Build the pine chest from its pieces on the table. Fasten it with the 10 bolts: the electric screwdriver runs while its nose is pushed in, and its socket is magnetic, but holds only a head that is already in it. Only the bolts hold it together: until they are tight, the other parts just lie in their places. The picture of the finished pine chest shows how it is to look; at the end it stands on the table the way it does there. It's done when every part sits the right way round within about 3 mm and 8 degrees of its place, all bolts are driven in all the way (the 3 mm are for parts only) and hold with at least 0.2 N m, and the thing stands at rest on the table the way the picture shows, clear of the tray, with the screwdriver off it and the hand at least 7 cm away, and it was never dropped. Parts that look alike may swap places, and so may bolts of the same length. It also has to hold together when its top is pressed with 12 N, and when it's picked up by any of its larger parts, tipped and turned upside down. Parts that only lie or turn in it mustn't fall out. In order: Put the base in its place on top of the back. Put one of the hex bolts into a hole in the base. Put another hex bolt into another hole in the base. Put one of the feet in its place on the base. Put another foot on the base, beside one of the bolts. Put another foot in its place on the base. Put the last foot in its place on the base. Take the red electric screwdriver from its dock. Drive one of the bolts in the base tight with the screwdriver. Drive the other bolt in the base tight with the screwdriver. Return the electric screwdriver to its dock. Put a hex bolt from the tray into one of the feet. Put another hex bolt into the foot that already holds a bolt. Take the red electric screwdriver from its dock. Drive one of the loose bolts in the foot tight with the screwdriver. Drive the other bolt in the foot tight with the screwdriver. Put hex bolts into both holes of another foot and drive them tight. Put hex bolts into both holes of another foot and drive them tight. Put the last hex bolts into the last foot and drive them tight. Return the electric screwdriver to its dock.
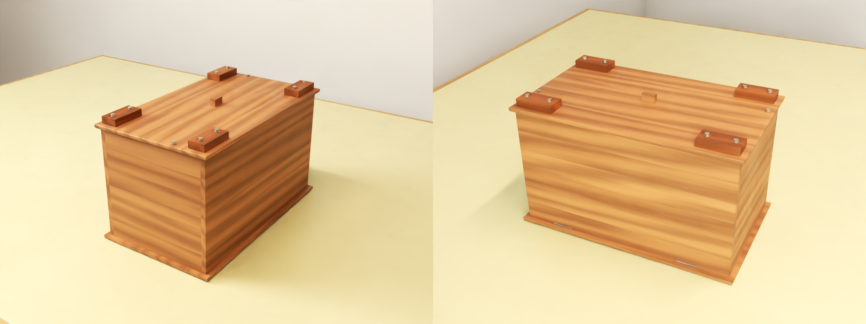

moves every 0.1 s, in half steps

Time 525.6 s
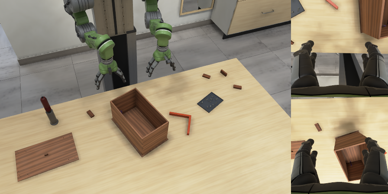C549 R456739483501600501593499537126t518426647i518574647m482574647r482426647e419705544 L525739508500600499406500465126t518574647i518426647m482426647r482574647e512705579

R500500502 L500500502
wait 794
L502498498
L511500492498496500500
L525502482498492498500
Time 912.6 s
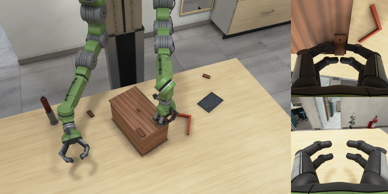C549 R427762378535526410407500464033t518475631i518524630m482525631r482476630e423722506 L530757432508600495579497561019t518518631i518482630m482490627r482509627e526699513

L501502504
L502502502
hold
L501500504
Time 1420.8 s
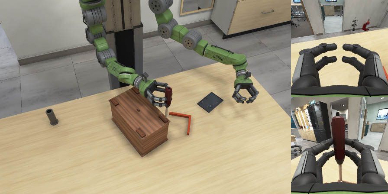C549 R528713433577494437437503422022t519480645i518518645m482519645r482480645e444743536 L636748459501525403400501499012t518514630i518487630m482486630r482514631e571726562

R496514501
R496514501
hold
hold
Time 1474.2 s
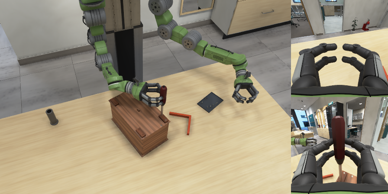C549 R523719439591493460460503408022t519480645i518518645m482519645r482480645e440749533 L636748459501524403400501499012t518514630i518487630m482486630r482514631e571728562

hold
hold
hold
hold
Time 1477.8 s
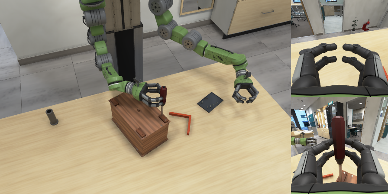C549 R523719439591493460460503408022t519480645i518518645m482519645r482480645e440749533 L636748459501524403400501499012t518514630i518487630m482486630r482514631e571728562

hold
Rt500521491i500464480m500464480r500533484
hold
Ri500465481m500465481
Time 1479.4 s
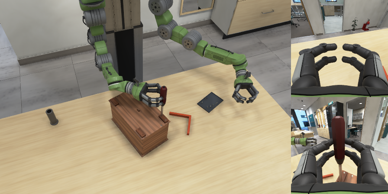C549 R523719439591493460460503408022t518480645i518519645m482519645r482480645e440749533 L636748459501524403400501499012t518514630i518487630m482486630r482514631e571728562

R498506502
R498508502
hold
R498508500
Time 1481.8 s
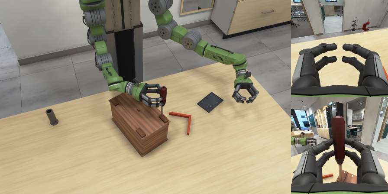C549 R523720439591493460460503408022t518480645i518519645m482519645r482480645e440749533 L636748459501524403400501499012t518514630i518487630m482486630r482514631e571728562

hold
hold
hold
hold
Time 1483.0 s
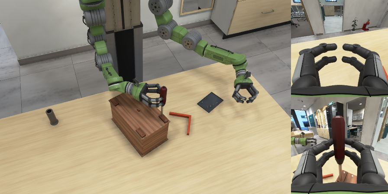C549 R523720439591493460460502408022t518480645i518519645m482519645r482480645e440749533 L636747459501524403400501499012t518514630i518487630m482486630r482514631e571728562

hold
hold
hold
Rt500523490
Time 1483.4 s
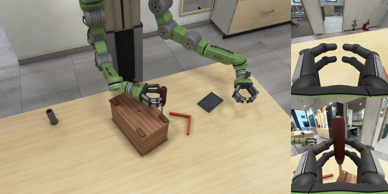C549 R523720439591493460460502408022t518480645i518519645m482519645r482480645e440749533 L636747459501524403400501499012t518514630i518487630m482486630r482514631e571728562

hold
hold
hold
hold
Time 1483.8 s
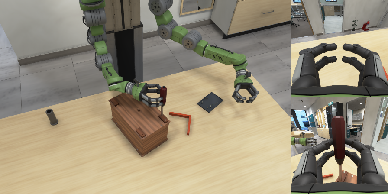C549 R523720439591493460460502408022t519480645i518519645m482519645r482480645e440749533 L636747459501524403400501499012t518514630i518487630m482486630r482514631e571728562

Re501522496
Le500500500
Re500512498
hold
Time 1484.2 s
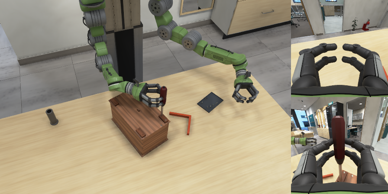C549 R523720439591493460460502408023t519480645i518519645m482519645r482480645e441751532 L636747459501524403400501499012t518514630i518487630m482486630r482514631e571728562

Rt500523489
hold
hold
hold
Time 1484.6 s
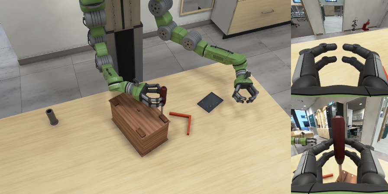C549 R523720439591493460460502408022t519480645i518519645m482519645r482480645e441752532 L636747459501524403400501499012t518514630i518487630m482486630r482514631e571728562

hold
hold
hold
hold
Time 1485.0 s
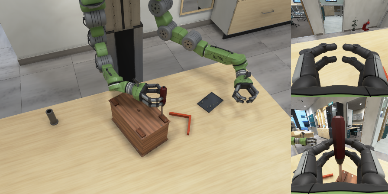C549 R523720439591493460460502408022t519480645i518519645m482519645r482480645e441752532 L636747459501524403400501499012t518514630i518487630m482486630r482514631e571728562

R498512500
hold
hold
hold
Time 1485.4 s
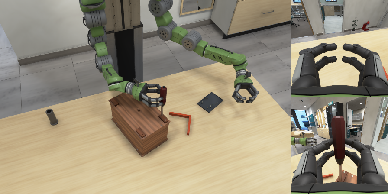C549 R523720439591493460460502408022t519480645i518519645m482519645r482480645e441752532 L636747459501524403400501499012t518514630i518487630m482486630r482514631e571728562

hold
hold
hold
hold
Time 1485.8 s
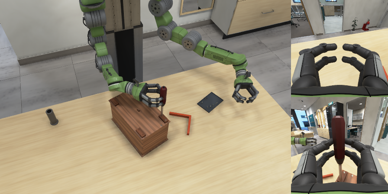C549 R523720439591493460460502408022t519480645i518519645m482519645r482480645e441752532 L636747459501524403400501499012t518514630i518487630m482486630r482514631e571728562

hold
hold
hold
hold
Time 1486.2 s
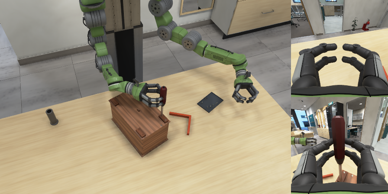C549 R523720439591493460460502408022t519480645i518519645m482519645r482480645e441752532 L636747459501524403400501499012t518514630i518487630m482486630r482514631e571728562

R498514500i500466481
hold
hold
hold
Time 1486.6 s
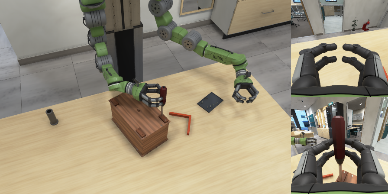C549 R523720439591493460460502408022t519480645i518519645m482519645r482480645e441752532 L636747459501524403400501499012t518514630i518487630m482486630r482514631e571728562

hold
hold
hold
R498516500
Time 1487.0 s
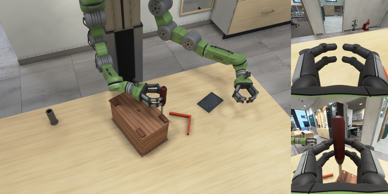C549 R523720439591493460460502408022t519480645i518519645m482519645r482480645e441752532 L636747459501524403400501499012t518514630i518487630m482486630r482514631e571728562

hold
R498514500
hold
hold
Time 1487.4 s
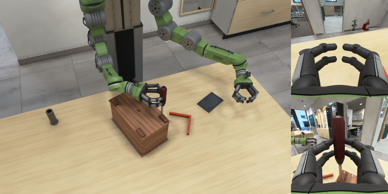C549 R523720439591493460460502408022t519480645i518519645m482519645r482480645e441752532 L636747459501524403400501499012t518514630i518487630m482486630r482514631e571728562

hold
hold
hold
hold
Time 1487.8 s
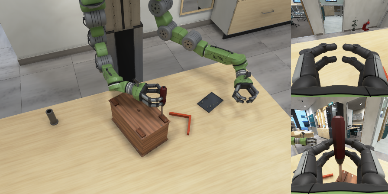C549 R523720439591493460460502408022t519480645i518519645m482519645r482480645e441752532 L636747459501524403400501499012t518514630i518487630m482486630r482514631e571728562

hold
hold
hold
hold
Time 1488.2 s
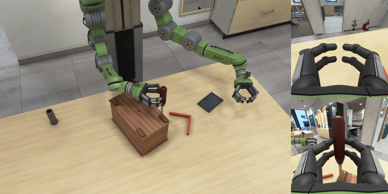C549 R523720439591493460460502408022t519480645i518519645m482519645r482480645e441752532 L636747459501524403400501499012t518514630i518487630m482486630r482514631e571728562

hold
Ri500466482
R498508500
R498504500
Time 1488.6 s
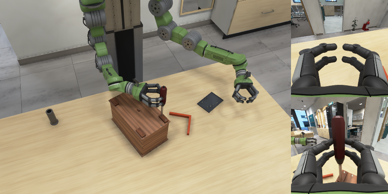C549 R523720439591493460460502408022t519480645i518519645m482519645r482480645e441752532 L636747459501524403400501499012t518514630i518487630m482486630r482514631e571728562

R498498500
R498496500
hold
hold
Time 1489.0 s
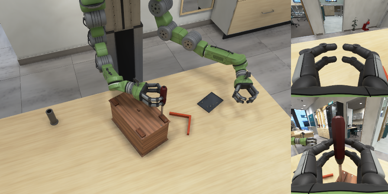C549 R523719439591493460460502408022t519480645i518519645m482519645r482480645e441751532 L636748459501525403400501499012t518514630i518487630m482486630r482514631e571728562

hold
hold
Re501510496
hold
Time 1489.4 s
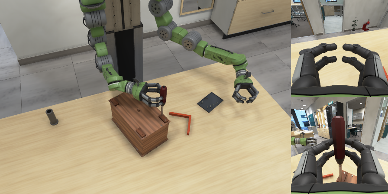C549 R523719439591493460460503408022t519480645i518519645m482519645r482480645e441752532 L636747459501524403400501499012t518514630i518487630m482486630r482514631e571729562

hold
hold
R496506501
R498508502
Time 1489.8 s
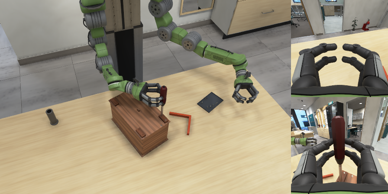C549 R523719439591493460460503408022t519480645i518519645m482519646r482480645e441752532 L636747459501525403400501499012t518514630i518487630m482486630r482514631e571729562

R498510500
R498510500
R496510499t500521491i500465481m500465481
R496510499i500463479m500463479r500532485
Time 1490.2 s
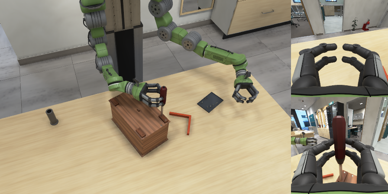C549 R523720439592493460460502408022t519481644i518520646m482520646r482481645e441753532 L636747459501524403400501499012t518514630i518487630m482486630r482514631e571729562

R498510500i500464480m500464480
R498512500i500466481m500465481r500534483
Rt499523490i500466482m500466482
hold
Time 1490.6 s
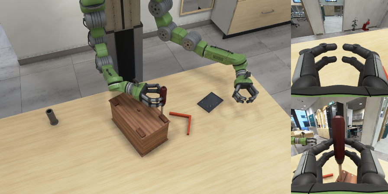C549 R523720439591493460460502408022t519480645i518519645m482519645r482480645e441753532 L636747459501524403400501499012t518514630i518487630m482486630r482514631e571729562

R498512500
hold
hold
R498514500
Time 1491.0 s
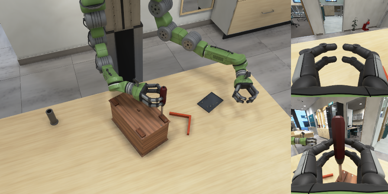C549 R523720439591493460460502408022t518480645i518518645m482519645r482480645e441753532 L636747459501524403400501499012t518514630i518487630m482486630r482514631e571729562

hold
hold
hold
R498512500
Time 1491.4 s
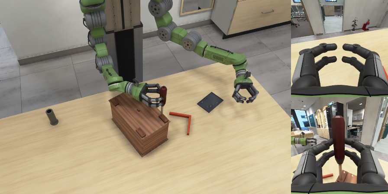C549 R523720439591493460460502408022t518480645i518518645m482519645r482480645e441753532 L636747459501524403400501499012t518514630i518487630m482486630r482514631e571729562

hold
hold
R498514500
hold
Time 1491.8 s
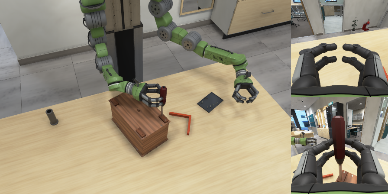C549 R523720439591493460460502408022t518480645i518518645m482519645r482480645e441753532 L636747459501524403400501499012t518514630i518487630m482486630r482514631e571729562

hold
hold
hold
hold
R498512500
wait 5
Rt500523489
hold
hold
hold
hold
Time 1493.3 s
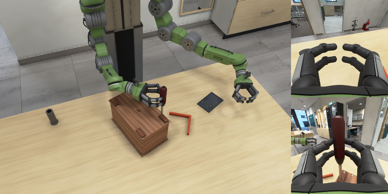C549 R523720439591493460460502408022t519480645i518518645m482519645r482480645e441753532 L636747459501524403400501499012t518514630i518487630m482486630r482514631e571729562

R498508500
R498502500
R498498500
R498494500
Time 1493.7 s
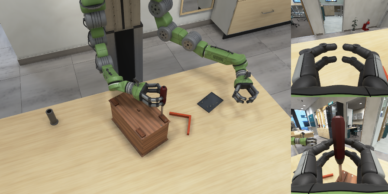C549 R523719439591493460460503408022t519480645i518518645m482519645r482480645e441753532 L636748459501525403400501499012t518514630i518487630m482486630r482514631e571729562

R498492500
R496488501
R496484501
R495480503
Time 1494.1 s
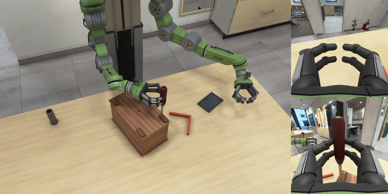C549 R523718439591494460460503408022t518480645i518519645m482519645r482480645e441752531 L636748459501525403400501499012t518514630i518487630m482486630r482514631e571729562

R497480504
hold
R498496502
hold
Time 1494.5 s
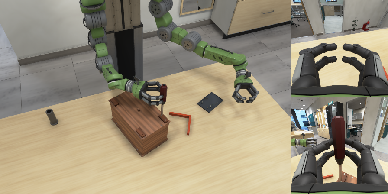C549 R523716439591494460460503408022t518480645i518519645m482519645r482480645e441751531 L636748459501525403400501499012t518514630i518487630m482486630r482514631e571729562

Re503508494
hold
hold
hold
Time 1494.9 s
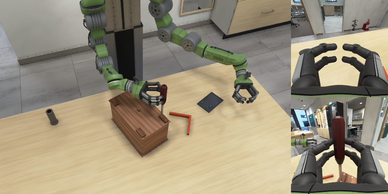C549 R523716439591494460460503408022t518480645i518519645m482519645r482480645e441752530 L636748459501525403400501499012t518514630i518487630m482486630r482514631e571730562

hold
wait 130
L498496502
R498488502 L498488502
R498472502e500476498 L498472502e500474498
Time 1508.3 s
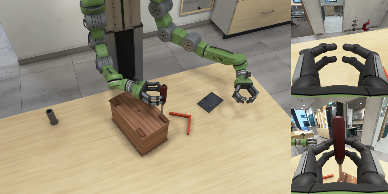C549 R523716439591494460460503408022t518480645i518519645m482519645r482480645e441752530 L636747459501525403400501499012t518514630i518487630m482486630r482514631e571730562

R495456503e500456500 L496456501e500456498
R495446503e500444500 L496444501e500444498
R495446503e500446498 L495446503e500446498
R498448502e500450498 L498448502e500450498
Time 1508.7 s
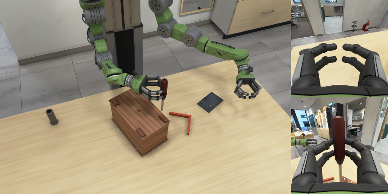C549 R523706439591494460460503408022t518480645i518519645m482519645r482480645e441742530 L636737459501524403400501499012t518514630i518487630m482486630r482514631e571720562

R498462502e500462498 L498462502e500462498
R498480500 L498478502
R498492502
hold
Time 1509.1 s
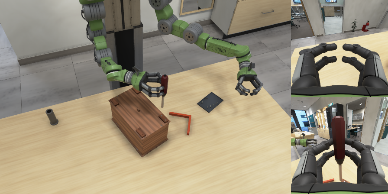C549 R523701439591494460460503408022t518480645i518519645m482519645r482480645e441737530 L636732459501525403400501499012t518514630i518487630m482486630r482514631e571715562

hold
hold
hold
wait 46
R492496499 L495500503502500500500
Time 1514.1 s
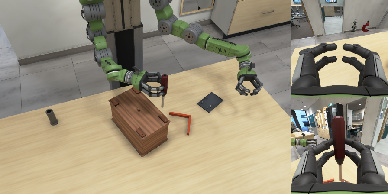C549 R523701439591494460460503408022t518480645i518519645m482519645r482480645e441737530 L636732459501525403400501499012t518514630i518487630m482486630r482514631e571715562

R485496495500502500500 L491508507508502499500
R471494489500506500500 L482520513518508499500m500501500e500498498
R453490480498508500500 L470536523531512499500
R434488471498510500500 L462552532541514499500e496500497
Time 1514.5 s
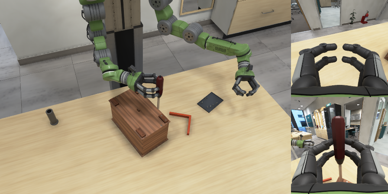C549 R516700436590494456456502410022t518480645i518519645m482519645r482480645e440738530 L632739463496540408400501505012t518514630i518487630m482486630r482514631e571715562

R417488462500512498500 L455566537545516497500
R409490459500512498500 L451578541547516496500t500499500r500499500
R406486456500512500500 L449578540545516495500
R406488456500510500500 L449580540541514495500
